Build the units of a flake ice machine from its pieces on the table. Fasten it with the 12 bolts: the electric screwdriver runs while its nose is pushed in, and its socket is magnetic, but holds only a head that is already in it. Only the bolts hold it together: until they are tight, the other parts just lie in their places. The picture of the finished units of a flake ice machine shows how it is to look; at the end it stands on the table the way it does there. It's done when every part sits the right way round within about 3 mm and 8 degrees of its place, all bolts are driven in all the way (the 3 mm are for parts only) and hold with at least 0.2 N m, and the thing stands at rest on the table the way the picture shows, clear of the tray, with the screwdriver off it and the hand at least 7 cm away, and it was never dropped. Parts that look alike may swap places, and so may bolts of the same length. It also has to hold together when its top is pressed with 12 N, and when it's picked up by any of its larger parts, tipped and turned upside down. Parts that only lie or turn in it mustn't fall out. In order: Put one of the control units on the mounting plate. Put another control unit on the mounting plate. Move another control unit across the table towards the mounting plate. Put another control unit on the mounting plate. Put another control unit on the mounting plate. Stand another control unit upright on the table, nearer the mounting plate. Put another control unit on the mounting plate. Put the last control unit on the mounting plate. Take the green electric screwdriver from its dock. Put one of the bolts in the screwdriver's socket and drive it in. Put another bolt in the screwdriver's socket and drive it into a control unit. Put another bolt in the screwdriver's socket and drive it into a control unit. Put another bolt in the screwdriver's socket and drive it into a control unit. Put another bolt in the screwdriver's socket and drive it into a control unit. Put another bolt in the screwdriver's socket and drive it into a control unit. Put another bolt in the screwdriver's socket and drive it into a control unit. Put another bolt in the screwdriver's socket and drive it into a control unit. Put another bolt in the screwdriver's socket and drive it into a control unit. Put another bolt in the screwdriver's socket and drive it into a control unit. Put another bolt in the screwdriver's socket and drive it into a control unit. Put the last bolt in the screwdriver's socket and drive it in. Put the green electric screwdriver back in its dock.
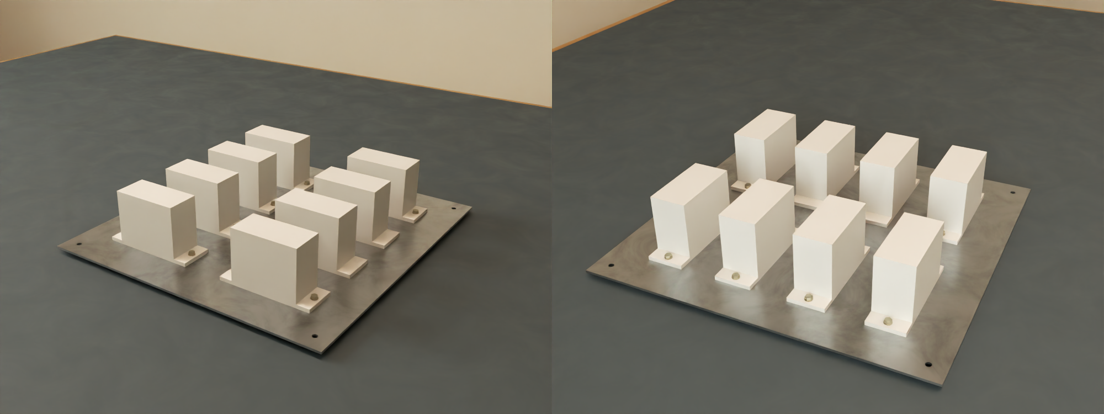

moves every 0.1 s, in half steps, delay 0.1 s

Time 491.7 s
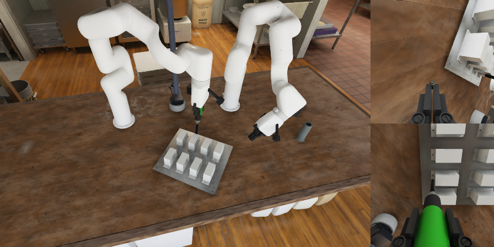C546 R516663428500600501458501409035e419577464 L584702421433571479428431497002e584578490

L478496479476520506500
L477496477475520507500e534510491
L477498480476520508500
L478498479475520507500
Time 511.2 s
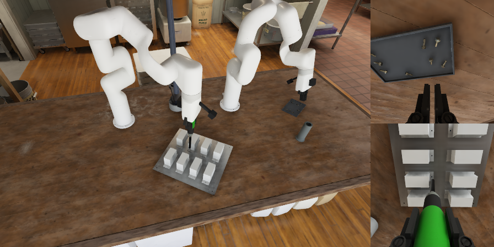C546 R507665409501600501458502409035e418577463 L681701500519594473581501558006e591579505

hold
hold
hold
hold
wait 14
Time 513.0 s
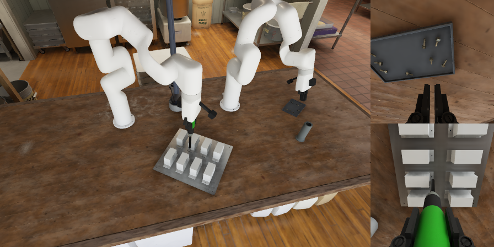C546 R507665409501600501458502409035e418577463 L681701499519594473582500558006e591579505

hold
hold
hold
hold
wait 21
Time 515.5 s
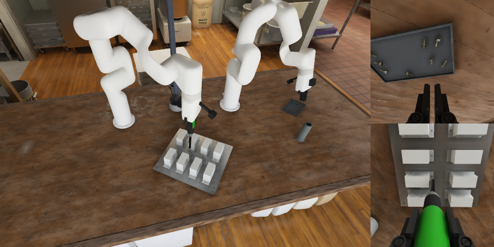C546 R507665409501600501458502409035e418577463 L681701499519594473582500558006e591579505

hold
hold
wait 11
R501500502 L500504500
R502502503 L500512500
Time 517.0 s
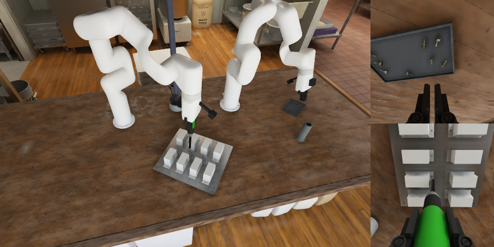C546 R507665409501600501458502409035e418577463 L681701499519594473582500558006e591579505

R504506502 L499522498500498500500
R504510502 L499530498
R504512502 L498532497500498500500e524508514
R501510502 L499528498
